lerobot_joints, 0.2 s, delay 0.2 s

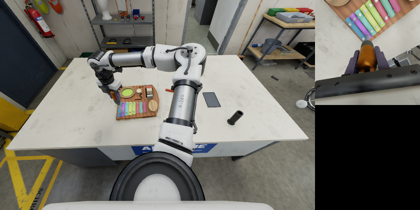R joints 23 107 -98 103 -76 79 98, 683 237 195, 2 -1 -100, -34 -94 0, 34. Torso joints 659. Base. Head 0 52. Camera 244 0 683, 62 0 -79, 0 -100 0
{"j1.pos": 22.7, "j2.pos": 106.6, "j3.pos": -97.7, "j4.pos": 103.3, "j5.pos": -76.2, "j6.pos": 79.2, "j7.pos": 97.8, "grip.pos": 31, "t1.pos": 658.7, "forward.pos": 0.0, "left.pos": 0.0, "turn_left.pos": 0.0, "pan.pos": 0.0, "tilt.pos": 52.0}

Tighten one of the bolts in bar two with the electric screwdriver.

{"j1.pos": 22.6, "j2.pos": 106.5, "j3.pos": -97.6, "j4.pos": 102.8, "j5.pos": -75.6, "j6.pos": 79.5, "j7.pos": 97.4, "grip.pos": 0, "t1.pos": 658.3, "forward.pos": 0.1, "left.pos": -0.2, "turn_left.pos": 0.0, "pan.pos": -0.1, "tilt.pos": 52.0}
